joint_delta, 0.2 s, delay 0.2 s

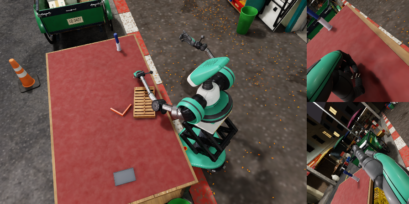R joints 19 42 21 115 66 -35 75, 608 -352 286, 64 76 4, 76 -64 3, 0, tips 64 96 80, 23 80 105, 5 84 111, -13 78 105, -32 68 91. L joints 71 6 -34 54 38 -63 -9, 736 56 0, 3 -2 -100, -86 52 -4, 5, tips 17 -32 106, 18 -62 108, 7 -43 74, -10 -40 66, -21 -39 59. Torso joints 145. Base. Camera -275 955 1579, 39 -41 -83, -74 -67 -2

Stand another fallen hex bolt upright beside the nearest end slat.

Rt500500500i499499500m500500500r500500500 L497500500499499503499501t500500500i499500500m500500499r500500500l500500500 B500500500
